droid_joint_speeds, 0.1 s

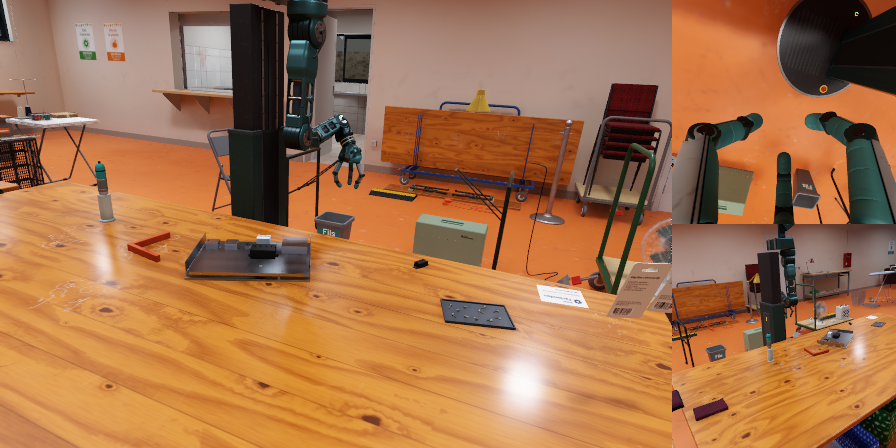R joints -83 -13 116 -41 -104 -94, 174 203 78, 0 0 -100, -97 23 0, 57, tips 0 -37 152, 32 18 152, -32 18 152. Torso joints 749. Base. Camera 827 -1331 494, -39 86 -34, 90 43 5

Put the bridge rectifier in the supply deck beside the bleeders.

[0.00, 0.00, 0.00, 0.00, 0.00, 0.00, 0.61, 0.000, 0.000, 0.000, 0.000, 0.000, 0.000, 0.000, 0.000, 0.000, 0.000, 0.274, 0.000, 0.00]
